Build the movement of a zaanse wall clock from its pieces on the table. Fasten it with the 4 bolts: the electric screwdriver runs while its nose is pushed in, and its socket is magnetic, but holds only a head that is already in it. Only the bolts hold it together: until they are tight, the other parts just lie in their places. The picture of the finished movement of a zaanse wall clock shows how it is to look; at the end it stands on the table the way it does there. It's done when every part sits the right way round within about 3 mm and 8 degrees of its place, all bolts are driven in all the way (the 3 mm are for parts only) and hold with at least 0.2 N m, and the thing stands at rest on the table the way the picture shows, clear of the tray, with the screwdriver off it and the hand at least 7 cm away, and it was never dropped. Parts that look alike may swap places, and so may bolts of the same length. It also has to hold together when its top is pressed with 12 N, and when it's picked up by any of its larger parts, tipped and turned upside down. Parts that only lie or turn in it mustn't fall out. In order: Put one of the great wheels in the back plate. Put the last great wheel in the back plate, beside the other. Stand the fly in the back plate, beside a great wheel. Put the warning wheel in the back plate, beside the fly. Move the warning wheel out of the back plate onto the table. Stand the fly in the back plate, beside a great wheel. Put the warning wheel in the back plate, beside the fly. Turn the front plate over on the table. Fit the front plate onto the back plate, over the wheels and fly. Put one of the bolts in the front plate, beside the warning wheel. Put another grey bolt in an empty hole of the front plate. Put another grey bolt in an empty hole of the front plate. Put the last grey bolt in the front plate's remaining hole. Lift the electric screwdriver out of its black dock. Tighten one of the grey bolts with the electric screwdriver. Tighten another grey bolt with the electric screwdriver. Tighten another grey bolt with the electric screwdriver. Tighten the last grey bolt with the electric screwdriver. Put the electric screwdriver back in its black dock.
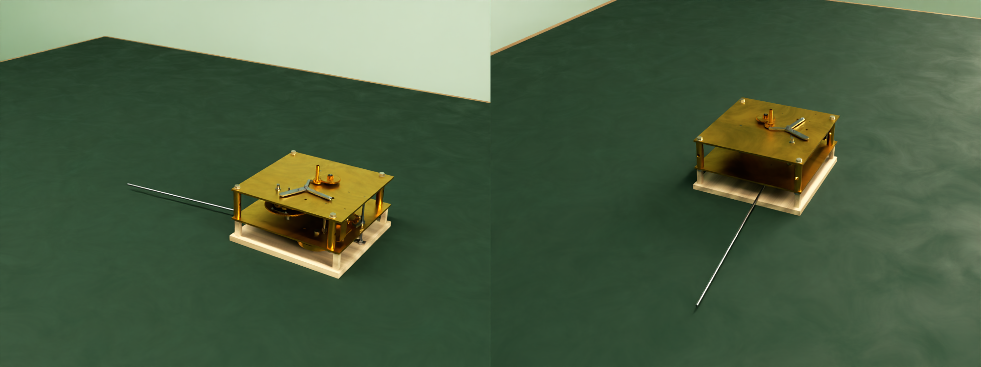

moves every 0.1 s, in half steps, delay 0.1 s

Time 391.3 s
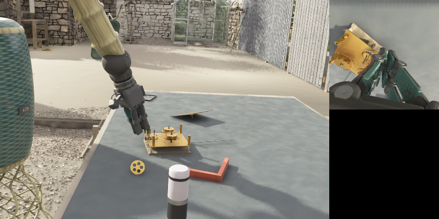C515 R484589533532593518439506579004e409439480

hold
hold
hold
hold
hold
hold
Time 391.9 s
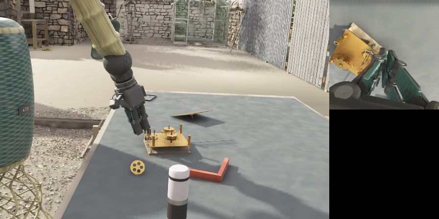C515 R484589533532593518439505579004e410439478

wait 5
R498500501500500500500
R499498503501500497500
hold
hold
hold
hold
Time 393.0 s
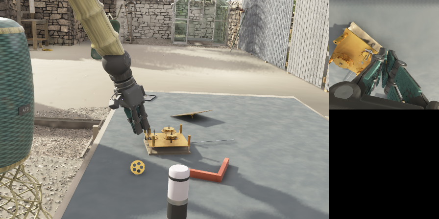C515 R484589533533593519439505579004e409439480

hold
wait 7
R500502500500502500500
R500504500
R500504500500502500500
R500502500
